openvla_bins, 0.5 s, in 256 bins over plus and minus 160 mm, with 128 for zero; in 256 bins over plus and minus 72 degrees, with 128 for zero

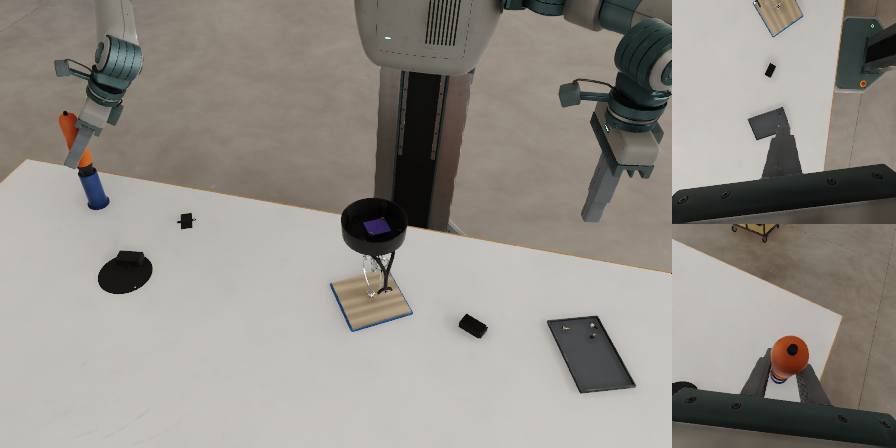R -552 -145 1232, -56 64 52, -9 -68 73, 36. L 390 -18 889, 0 73 68, 8 -68 73, 0. Base. Camera 1626, -1 -73 -68

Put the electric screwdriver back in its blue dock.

128 130 129 128 128 128 53 128 128 128 128 128 128 0 128 128 128
